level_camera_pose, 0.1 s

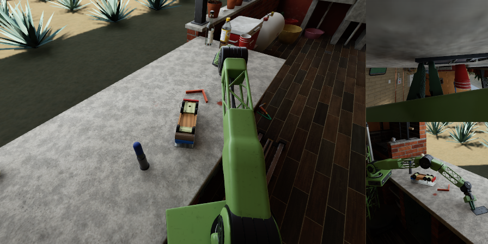R 441 729 1253, 70 57 43, -61 16 78, 10. Base. Head -8 48. Camera 740, 0 74 67, 100 0 0
R610682563570557543439516578010 B500500500 E500500

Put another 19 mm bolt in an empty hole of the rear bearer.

R610683563570557543439516578000 E501500
